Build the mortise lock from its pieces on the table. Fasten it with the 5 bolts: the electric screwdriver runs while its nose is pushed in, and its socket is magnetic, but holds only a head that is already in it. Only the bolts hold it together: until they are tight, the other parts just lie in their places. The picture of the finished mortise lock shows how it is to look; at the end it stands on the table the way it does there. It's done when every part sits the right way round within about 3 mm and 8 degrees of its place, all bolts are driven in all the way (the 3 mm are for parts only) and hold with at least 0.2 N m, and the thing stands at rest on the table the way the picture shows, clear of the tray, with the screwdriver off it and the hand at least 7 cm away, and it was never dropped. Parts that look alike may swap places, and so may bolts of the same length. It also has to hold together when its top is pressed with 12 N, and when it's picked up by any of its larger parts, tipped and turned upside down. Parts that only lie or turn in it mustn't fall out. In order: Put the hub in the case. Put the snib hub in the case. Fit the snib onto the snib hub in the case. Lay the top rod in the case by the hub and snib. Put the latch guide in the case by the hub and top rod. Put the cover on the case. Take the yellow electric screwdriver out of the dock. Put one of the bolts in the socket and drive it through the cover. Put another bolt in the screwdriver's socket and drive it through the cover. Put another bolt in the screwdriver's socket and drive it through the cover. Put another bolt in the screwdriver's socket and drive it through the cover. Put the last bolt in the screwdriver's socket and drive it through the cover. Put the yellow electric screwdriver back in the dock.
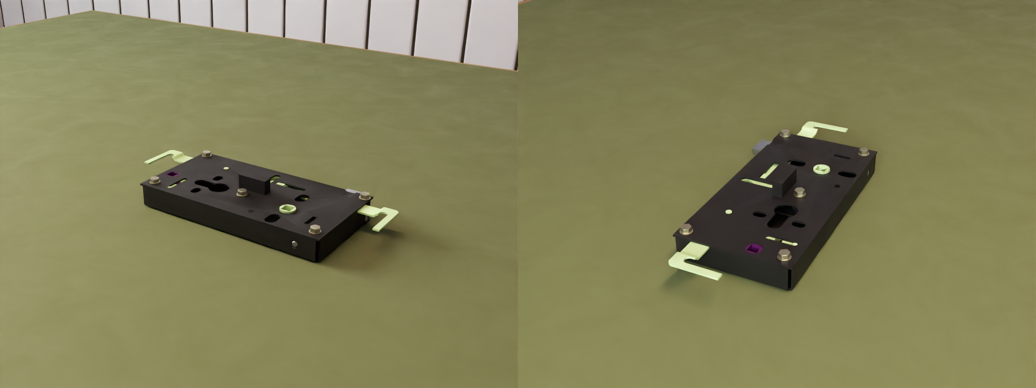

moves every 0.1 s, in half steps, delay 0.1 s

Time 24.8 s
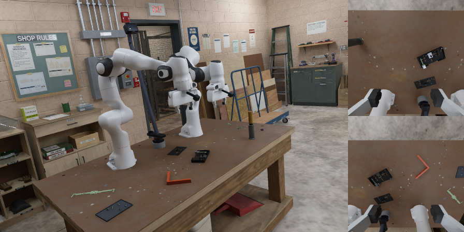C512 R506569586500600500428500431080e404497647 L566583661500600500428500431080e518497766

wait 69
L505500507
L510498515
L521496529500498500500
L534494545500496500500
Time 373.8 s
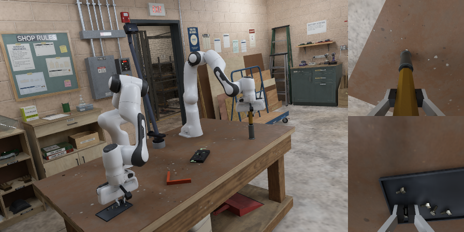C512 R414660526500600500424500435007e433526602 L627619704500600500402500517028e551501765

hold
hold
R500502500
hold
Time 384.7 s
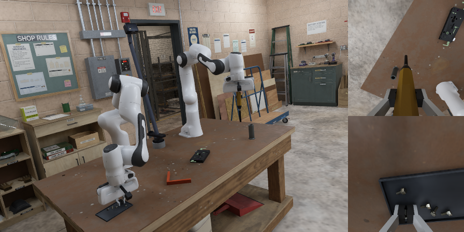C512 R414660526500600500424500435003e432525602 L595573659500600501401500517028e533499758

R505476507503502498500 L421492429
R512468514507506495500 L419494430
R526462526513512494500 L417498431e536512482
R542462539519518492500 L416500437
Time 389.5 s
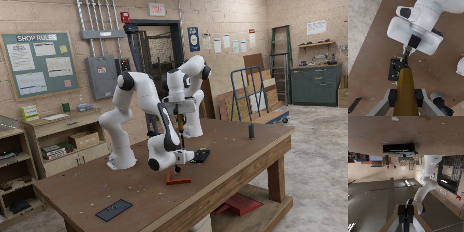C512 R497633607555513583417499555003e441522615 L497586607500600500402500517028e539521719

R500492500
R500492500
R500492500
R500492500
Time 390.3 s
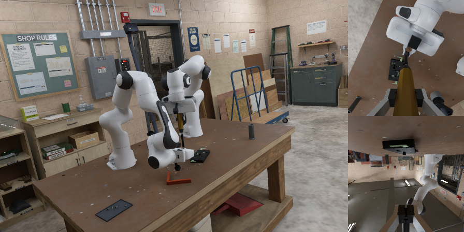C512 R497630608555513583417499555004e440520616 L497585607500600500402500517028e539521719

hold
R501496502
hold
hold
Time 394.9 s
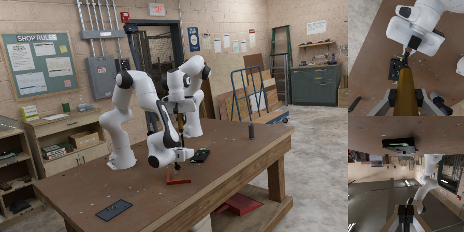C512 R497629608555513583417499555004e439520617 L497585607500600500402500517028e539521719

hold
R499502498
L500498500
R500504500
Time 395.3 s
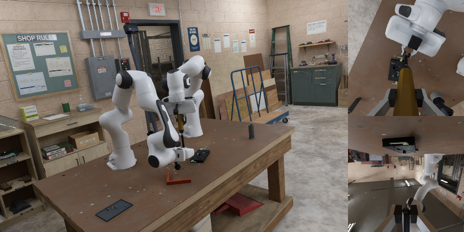C512 R498629608555513583417500555013e439519617 L497587607500600500402500517028e539521719

R500504500
hold
hold
R499500498
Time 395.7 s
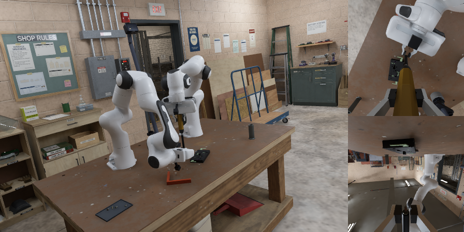C512 R497630607555513583417499555013e440520616 L497586607500600500402500517028e539521719

R497502495
R493502490
R489502484
R483502475498500497500
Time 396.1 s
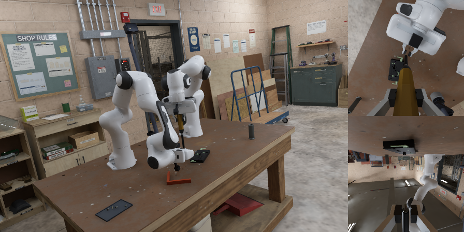C512 R496630606555513583417499555013e440520616 L497586607500600500402500517028e539521719

R474504467490500492500 L502500503
R465502461482496488500 L507500507
R459500455469492480500 L515502518
R453502450457490474500 L526506533
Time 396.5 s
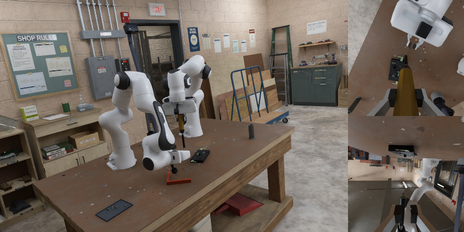C512 R490630599554517582416511553013e438520614 L498587608500600500401500517028e539520720

R446500447448486468500 L538508547e522466546
R442500445441480465500 L550514560
R441502444439476465500 L557522570
R440504442439472465500e476480512 L559528573
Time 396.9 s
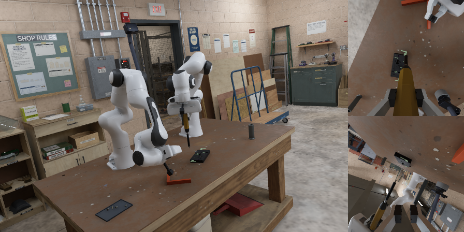C512 R477631586551539577420554526013e430515614 L508590621500600499402500517028e543511733

R440506442440470467500 L561532572
R441508444441466468500 L558534569
R440508442442462470500 L551538562
R441510444444458473500 L543540551
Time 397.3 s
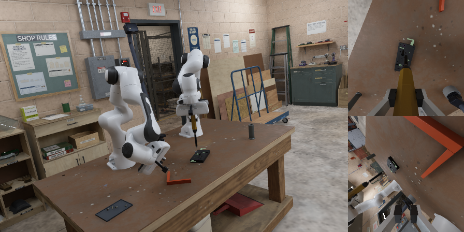C512 R464632573545559568436574478013e425512616 L520598636500600499402500517028e540503746

R443512443446456475500 L530538535
R441514444447454476500 L519534521
R440514442448450478500 L510528510
R440516442450448481500 L503520505
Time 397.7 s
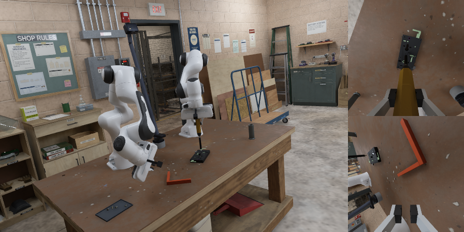C512 R451635561536575555467566432013e422510616 L525606641500600500401500517028e539503748

R441518444452446485500 L501512502
R441520444454444486500 L500506500
R443522443453442489500e503504493 L499502498
R440524442455440492500 L499500498
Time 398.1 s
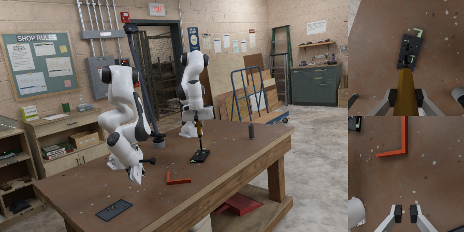C512 R438639548526588539508538408013e420510614 L525608641500600500401500517028e540503747

R441526444458436495500
R439526440462436498500
R440528442464436501500
R438530443465436505500
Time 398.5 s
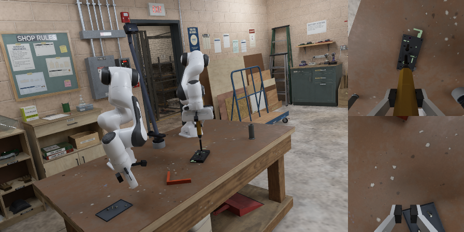C512 R425644536514597522553511416013e420513610 L525608641500600500401500517028e541503747

R442532445467436506500
R446534450471440508500
R456536458477452509500
R467536467484464509500e512528472
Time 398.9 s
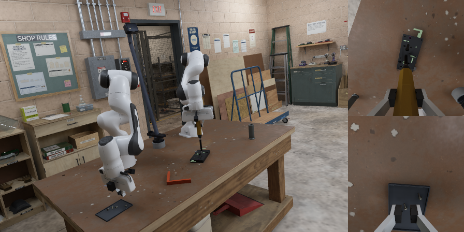C512 R414651525503600505584500446013e420517604 L525608641500600500401500517028e541503747

R479534481490478507500
R490528490493488505500
R498520497
R500514500
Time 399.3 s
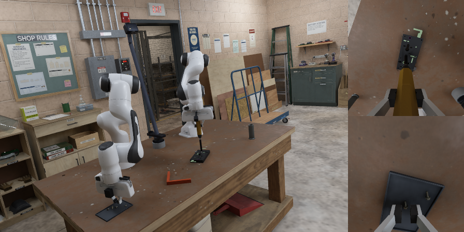C512 R411657522500600500590501456013e422522599 L525608641500600500401500517028e541503747

hold
hold
hold
hold
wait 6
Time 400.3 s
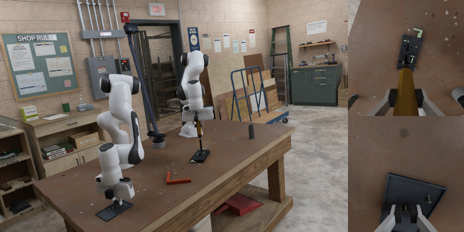C512 R411657522500600500590500456013e422522599 L525608641500600500401500517028e541503747

hold
hold
hold
hold
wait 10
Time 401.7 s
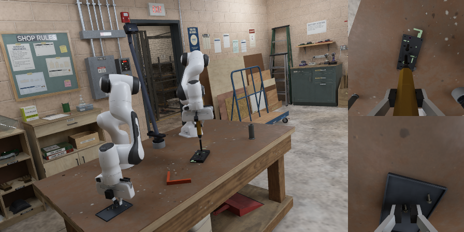C512 R411657522500600500590500456013e422522599 L525608641500600500401500517028e541503747

hold
hold
hold
hold
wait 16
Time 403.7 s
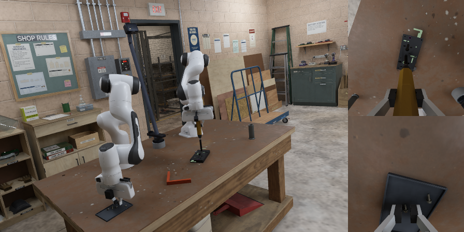C512 R411657522500600500590500456013e422522599 L525608641500600500401500517028e541503747

hold
hold
hold
hold
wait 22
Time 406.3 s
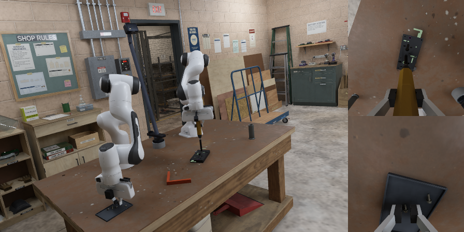C512 R411657522500600500590500456013e422522599 L525608641500600500401500517028e541503747

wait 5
L499504498
L498508497
L498510497502500499500
L499508498
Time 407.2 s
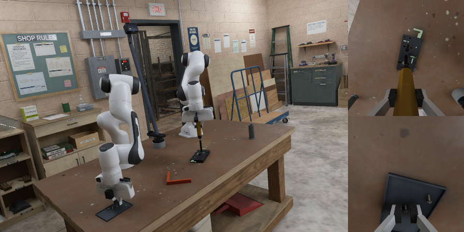C512 R411657522500600500590500456013e422522599 L525609641500600500401500517028e541504746

L500508500
L501508502
L501506502
L500504500
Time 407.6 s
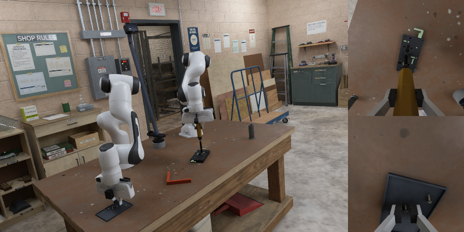C512 R411657522500600500590500456013e422522599 L525612641501600501401501517028e543505744

L502502499
hold
L501500502
L498500504
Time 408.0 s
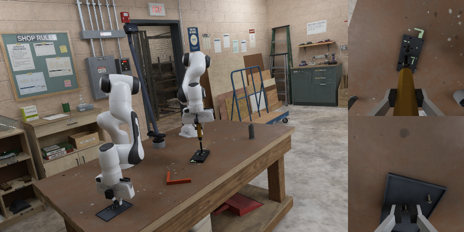C512 R411657522500600500590500456013e422522599 L525612641501600501401501517028e543505744

L497500502
L496500498e510504498
L499500496
L502500496
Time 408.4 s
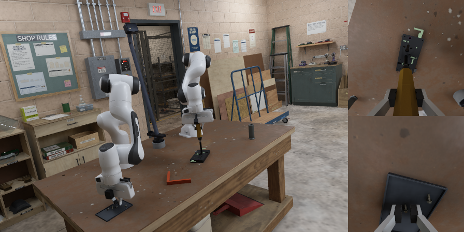C512 R411657522500600500590500456013e422522599 L525612641501600501401501517028e544506744

L504500499
L504500502
L501500504497500500500
L497500502
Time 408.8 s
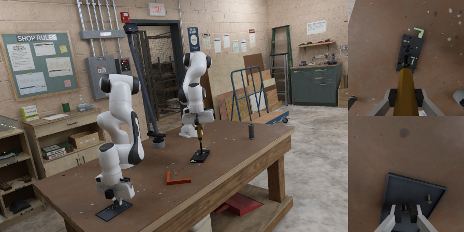C512 R411657522500600500590500456013e422522599 L525613641500600501401500517028e545506744

L496498498
L497498495
L500498497
L503500498
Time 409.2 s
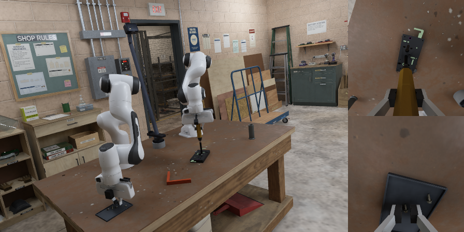C512 R411657522500600500590500456013e422522599 L525613641501600501401501517028e544506744

L506500501
L502500503
L498498504
L496498501
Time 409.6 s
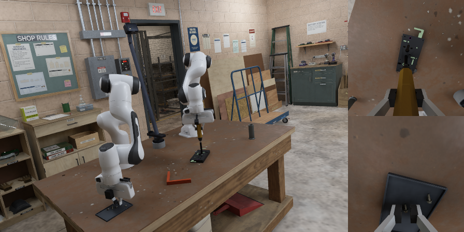C512 R411657522500600500590500456013e422522599 L525613641500600500401500517028e545505744

L498500497
L499502496
L500502497
hold
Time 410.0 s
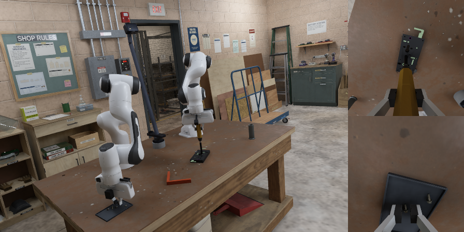C512 R411657522500600500590500456013e422522599 L525613641501600501401501517028e545506743

L502500499
hold
hold
L500498500
hold
